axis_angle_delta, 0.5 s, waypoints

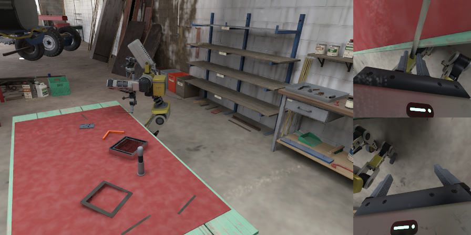R 300 -340 239, 0 0 -100, 71 -71 0, 110. L 201 56 5, -7 54 -84, 10 -83 -55, 22. Base. Camera -336 2150 894, 4 -91 -40, -100 -6 3

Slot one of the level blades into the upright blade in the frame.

right position: 0.0 0.0 0.0
left position: 0.0 0.1 -0.2; gripper: 1.2
base: 0.0 0.0 0.0
